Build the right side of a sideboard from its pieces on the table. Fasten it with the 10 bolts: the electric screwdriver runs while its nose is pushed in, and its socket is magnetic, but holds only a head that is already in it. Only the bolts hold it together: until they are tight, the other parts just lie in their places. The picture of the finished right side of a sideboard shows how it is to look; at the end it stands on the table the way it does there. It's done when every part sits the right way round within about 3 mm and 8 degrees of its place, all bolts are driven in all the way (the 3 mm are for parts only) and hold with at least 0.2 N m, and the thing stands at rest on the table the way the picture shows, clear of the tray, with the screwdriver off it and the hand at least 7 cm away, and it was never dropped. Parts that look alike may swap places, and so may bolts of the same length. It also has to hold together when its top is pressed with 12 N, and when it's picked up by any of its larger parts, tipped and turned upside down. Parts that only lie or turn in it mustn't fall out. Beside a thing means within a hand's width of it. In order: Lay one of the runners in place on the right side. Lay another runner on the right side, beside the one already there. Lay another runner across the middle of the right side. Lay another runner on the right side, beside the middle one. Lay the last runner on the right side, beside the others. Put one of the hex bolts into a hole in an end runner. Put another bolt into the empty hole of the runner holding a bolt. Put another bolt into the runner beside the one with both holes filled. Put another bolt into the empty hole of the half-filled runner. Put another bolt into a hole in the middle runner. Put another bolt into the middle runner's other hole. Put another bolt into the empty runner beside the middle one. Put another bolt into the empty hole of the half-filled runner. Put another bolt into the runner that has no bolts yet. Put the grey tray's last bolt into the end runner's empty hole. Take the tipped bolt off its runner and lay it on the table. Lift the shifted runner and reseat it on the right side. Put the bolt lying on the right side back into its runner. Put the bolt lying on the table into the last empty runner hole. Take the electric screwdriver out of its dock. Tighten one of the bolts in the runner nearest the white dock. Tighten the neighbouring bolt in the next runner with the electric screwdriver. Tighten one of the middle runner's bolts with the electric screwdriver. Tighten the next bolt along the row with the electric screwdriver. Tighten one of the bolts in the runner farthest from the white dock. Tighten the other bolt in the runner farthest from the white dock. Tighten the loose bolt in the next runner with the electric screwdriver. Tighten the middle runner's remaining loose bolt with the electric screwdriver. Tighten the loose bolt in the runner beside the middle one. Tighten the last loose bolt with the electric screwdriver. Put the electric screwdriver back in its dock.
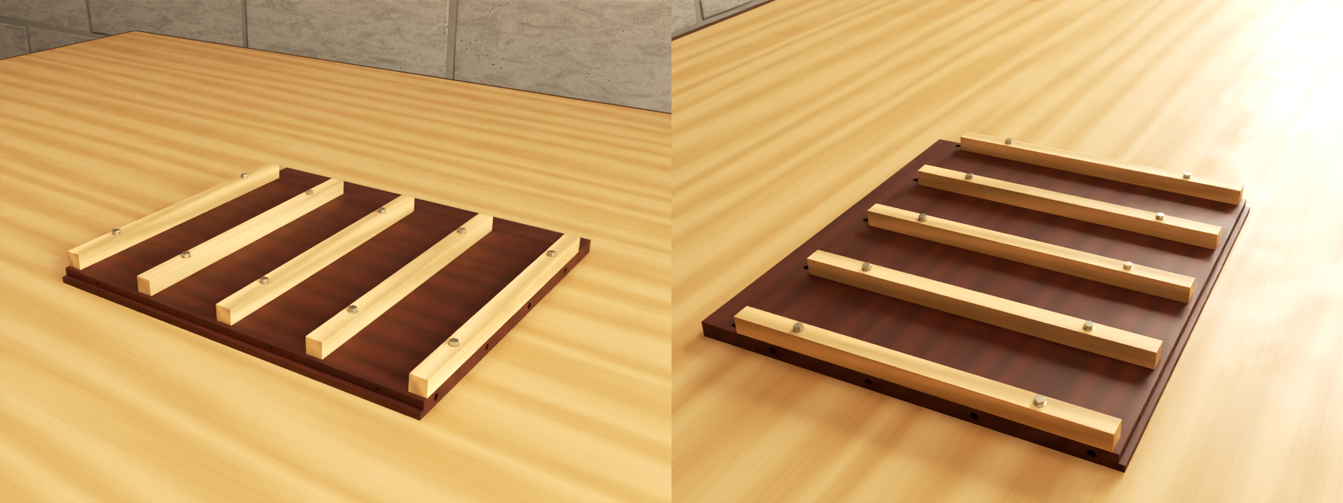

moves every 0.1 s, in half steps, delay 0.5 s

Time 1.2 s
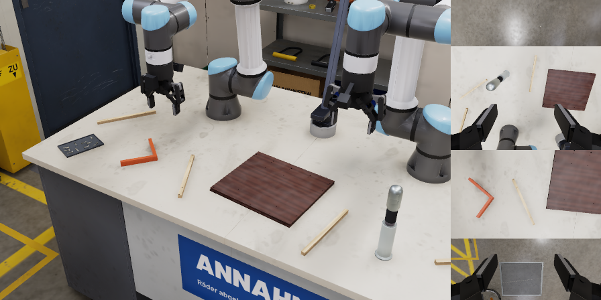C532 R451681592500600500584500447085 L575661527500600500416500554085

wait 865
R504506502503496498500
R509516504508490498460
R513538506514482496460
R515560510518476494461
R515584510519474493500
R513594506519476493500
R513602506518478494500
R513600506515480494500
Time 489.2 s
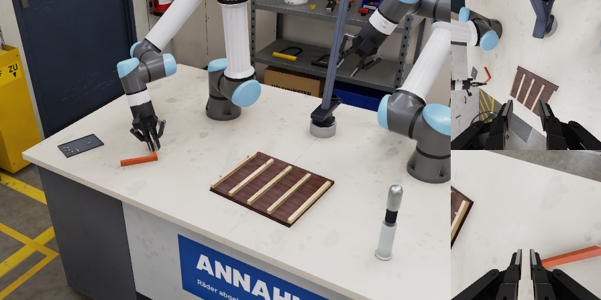C532 R428736632524594476405527514012 L590663623452587515583550474042

R405508559524528502500
R405510559524528502500
R408512560526528501500
R412516559526528501500
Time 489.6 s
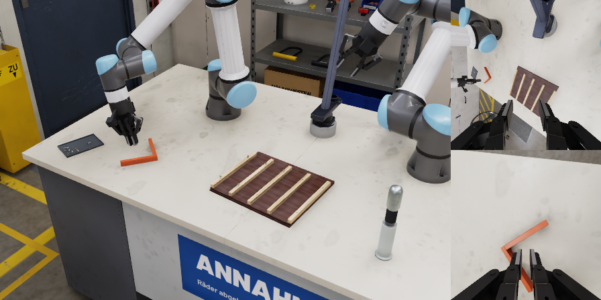C532 R408738644520597487409523535012 L590663623452587515583550474042

R415518560527528502500
R421518559527528502500
R438516544522524501500
R456512531514516501500
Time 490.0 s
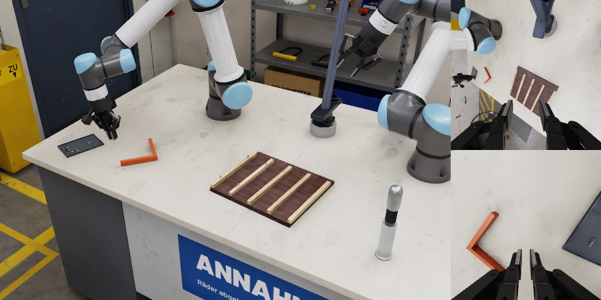C532 R387739657519598500419515556012 L590663623452587515583550474042

R475506517508508502500
hold
hold
hold
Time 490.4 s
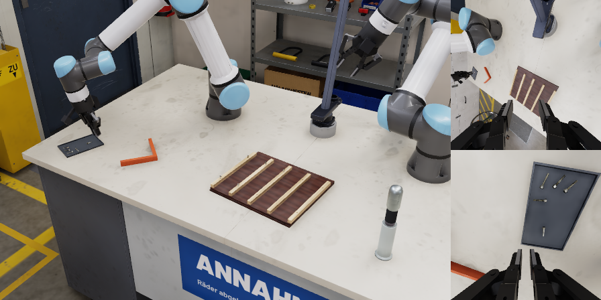C532 R371743669520597514432504573012 L590663623452587515583550474042

R500500500
hold
hold
hold
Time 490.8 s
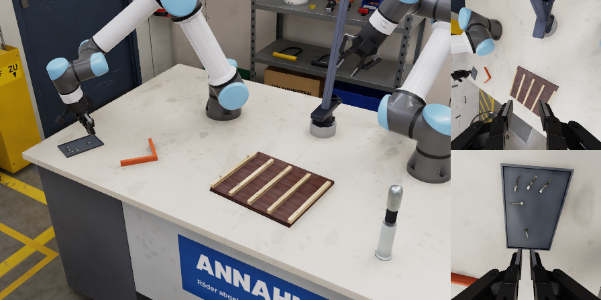C532 R368744671520597516435501576012 L590663623452587515583550474042

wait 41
R499502498503498498500
R496504498506496494500
R492510495510494489500
R491516493516490484500
R488522491521488481500
R487522489521486481500
R489520490516488484500
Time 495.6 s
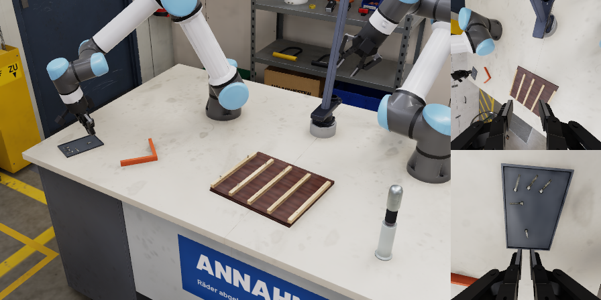C532 R368744671521596518434500575012 L590663623452587515583550474042

R491516493512492488500
R495512499508496493500
R497512499
R500510500
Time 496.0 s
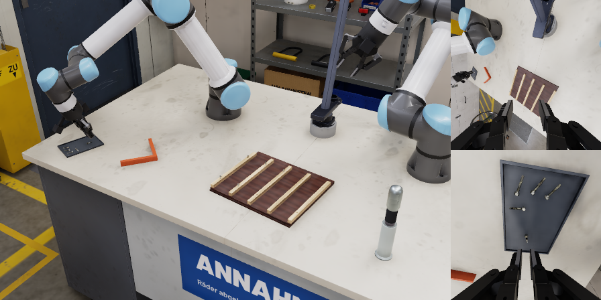C532 R365748670530590532428499570012 L590663623452587515583550474042

R502508499
R500504500
R500504500500500500488
hold
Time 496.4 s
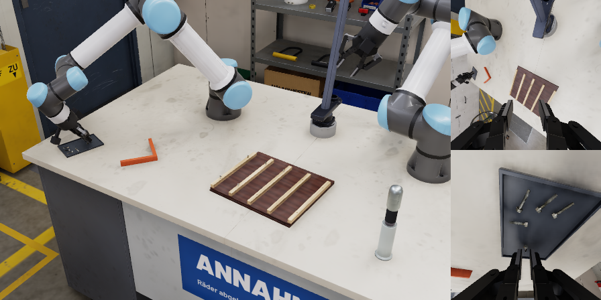C532 R364751668535585540425500566012 L590663623452587515583550474042

hold
hold
hold
hold
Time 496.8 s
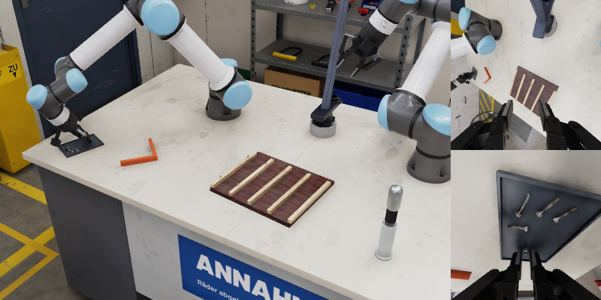C532 R364752668535585540425500566012 L590663623452587515583550474042

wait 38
R503494501
R508484498497498499500
R526466485492494498500
R545456471485488498500
R565454457477482497500
R580462447474480495500
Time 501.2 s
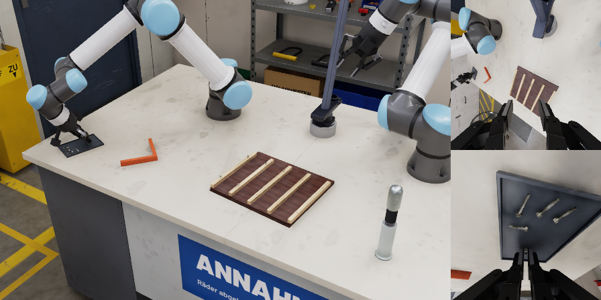C532 R364751668535585540425500566006 L590663623452587515583550474042

R587468443471478494500
R591472441469476495500
R589476442469478495500
R590480440469478495500
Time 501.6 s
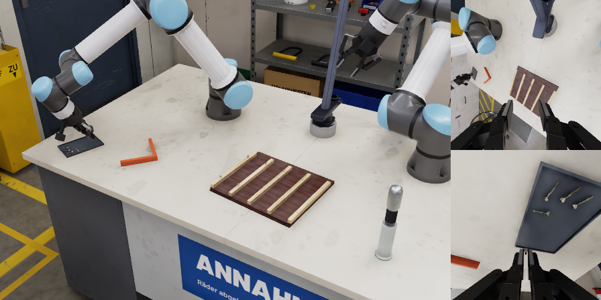C532 R373743663533588534419508558006 L590663623452587515583550474042

R589486442469478495500
R592490440469478495500
R591494441469478495500
R589498442469478495500
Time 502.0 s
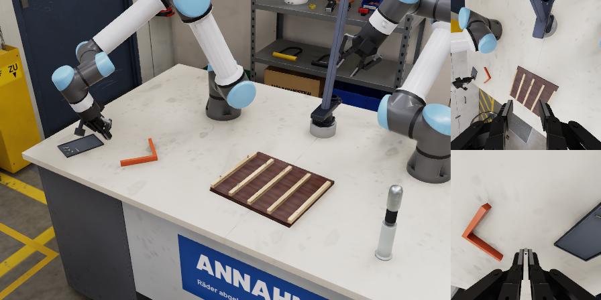C532 R393737650531593520411521540006 L590663623452587515583550474042

R587500443469480495500
R587504443469478495500
R589504442470478497500
R591502441470478497500
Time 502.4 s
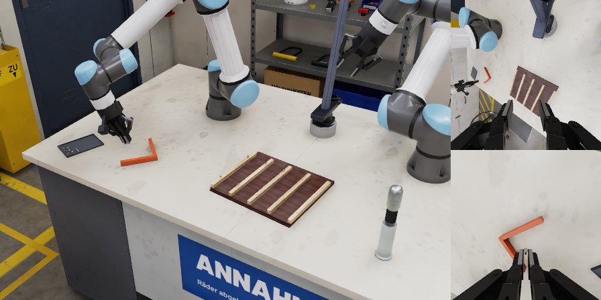C532 R413735637532595504407531518006 L590663623452587515583550474042

R591502441470480497500
R591504441469480495500
R591506441469480495500
R587506443470478497500
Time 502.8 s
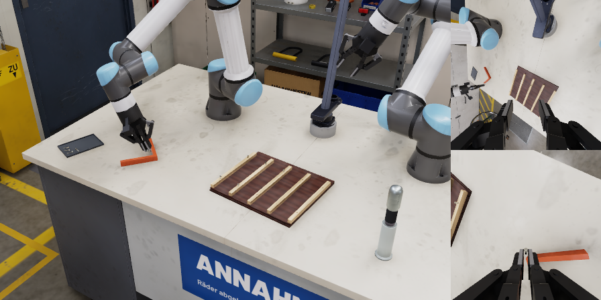C532 R432735624535593490406535495006 L590663623452587515583550474042

R587504443470478497500
R589504442468480498500
R587506443468480498500
R588508445470480497500
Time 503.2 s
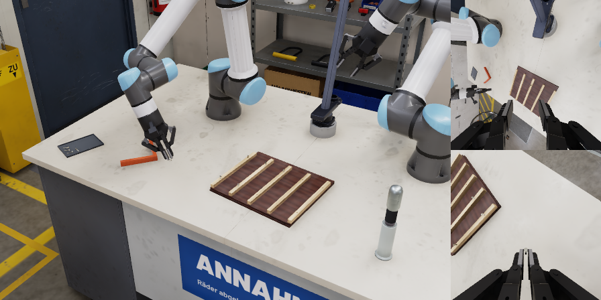C532 R452736612540588476410533473006 L590663623452587515583550474042

R591510441470478497500
R591510439470478497500
R591508441470478497500
R590508444470480497500
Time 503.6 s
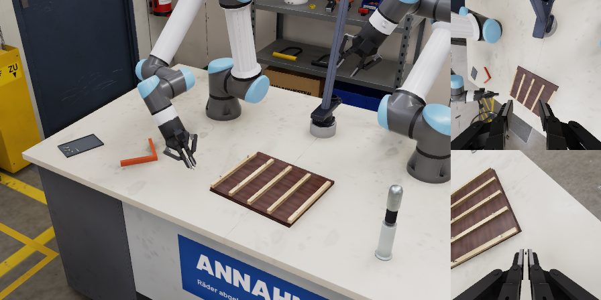C532 R472737599546582464416526451006 L590663623452587515583550474042

R588510445471480499500
R581512449473480498500
R563516465480486498500
R545522482487492498500
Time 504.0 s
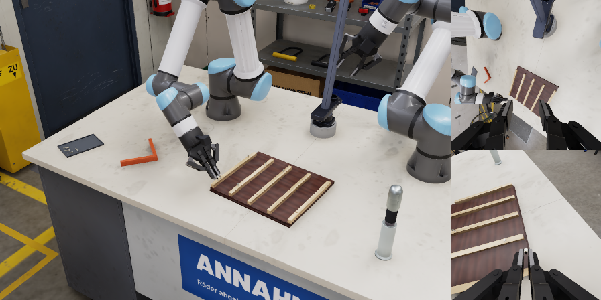C532 R492739587554573457427515434006 L590663623452587515583550474042

R525520495
R510516501
R501508502499500498500
hold
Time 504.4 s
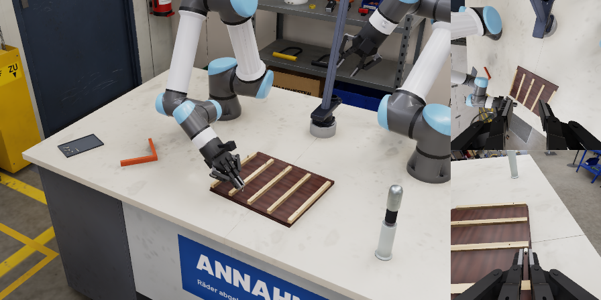C532 R509741577560564453437502422006 L590663623452587515583550474042

hold
hold
R500500500
hold
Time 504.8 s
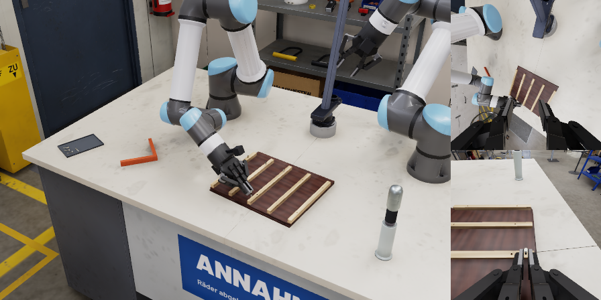C532 R513744576562562452438500421006 L590663623452587515583550474042

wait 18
R504500502
R506500506
R509500511
R514502515
R516502516
R515502517
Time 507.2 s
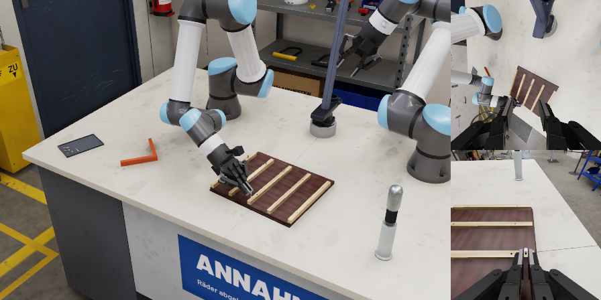C532 R513744576562562452438500421006 L590663623452587515583550474042

R512502512
R507504508
R505506504
R503506501
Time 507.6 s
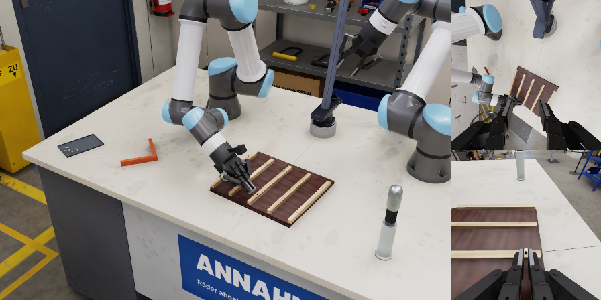C532 R515744579562562451438500421006 L590663623452587515583550474042

R500504500
R499504498
R499506498
R500506500
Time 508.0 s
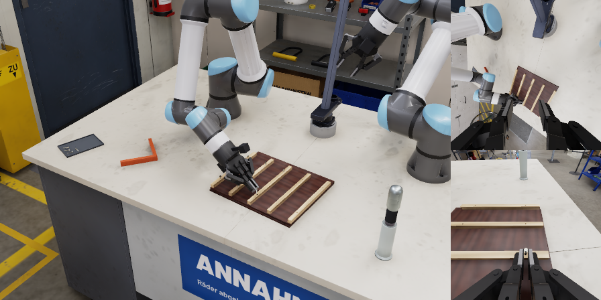C532 R517745581562562452438500421006 L590663623452587515583550474042

R500504500
hold
hold
hold
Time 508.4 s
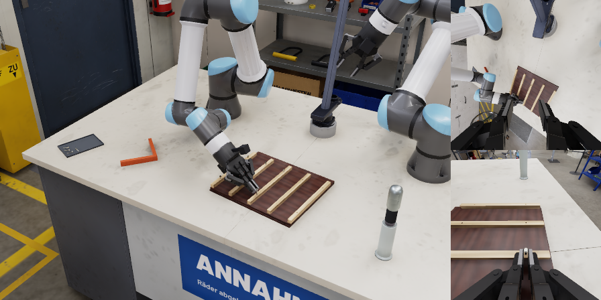C532 R517746581562562452438500421006 L590663623452587515583550474042

hold
hold
hold
hold
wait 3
